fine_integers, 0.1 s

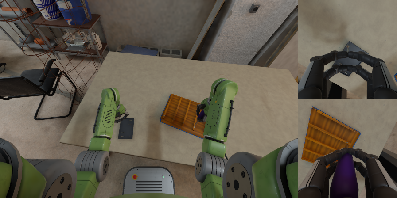R 416 -307 942, -1 0 -100, -100 -7 1, 0, tips 20 -5 143, 18 7 144, -18 12 145, -18 -19 146. L 458 189 834, -1 -1 -100, 52 -86 0, 0, tips 18 7 130, 18 -6 130, -18 -6 130, -18 6 130. Base. Head 0 56. Camera 104 -1 1590, 56 0 -83, 0 -100 0
41618,-30743,94214,22952,-21308,-72,0,2017,-533,14254,1842,675,14402,-1843,1155,14504,-1843,-1859,14633,45790,18946,83396,30236,8397,-149,0,1849,696,13016,1842,-620,13041,-1842,-600,12994,-1842,595,12996,0,0,0,1,9773

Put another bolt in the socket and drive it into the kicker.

43308,-28384,95041,22246,-21955,-192,33,1840,408,13698,1842,-1515,13168,-1842,-1234,13231,-1842,1006,13293,45875,17358,84146,30637,7649,1215,16,1849,413,12903,1842,-164,12793,-1842,-165,12735,-1842,160,12737,-16,-11,0,1,9778
